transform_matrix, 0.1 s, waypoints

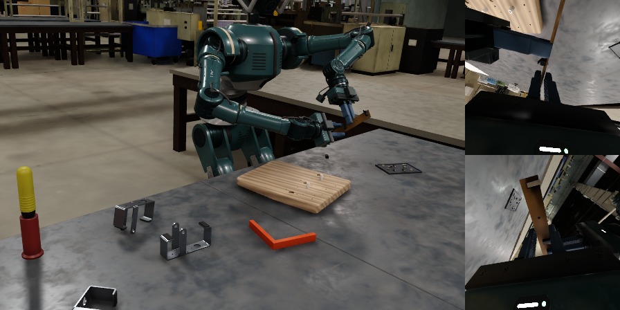R 493 -12 938, 16 98 -13, -63 20 75, 26. L 528 -1 978, 62 -22 -75, 17 97 -14, 9. Base. Camera 1322 -1359 1353, -67 66 -33, 69 72 5
right matrix: -0.763 -0.627 0.161 0.493 0.041 0.202 0.979 -0.012 -0.646 0.753 -0.129 0.938; gripper: 0.026
left matrix: -0.766 0.170 0.620 0.528 0.039 0.975 -0.219 -0.001 -0.642 -0.144 -0.754 0.978; gripper: 0.009
base: 0.000 0.000 0.000

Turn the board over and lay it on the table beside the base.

right matrix: -0.763 -0.625 0.164 0.493 0.042 0.206 0.978 -0.012 -0.645 0.753 -0.131 0.938; gripper: 0.000
left matrix: -0.766 0.170 0.620 0.527 0.039 0.975 -0.219 -0.001 -0.642 -0.144 -0.753 0.979; gripper: 0.015
